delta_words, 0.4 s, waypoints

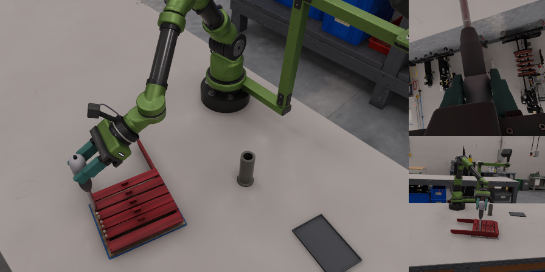R -283 704 557, -76 52 -39, 46 1 -89, 38. Camera 910, 0 73 68, 100 0 0

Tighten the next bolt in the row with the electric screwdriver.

R down 6 tipright 1 close 37
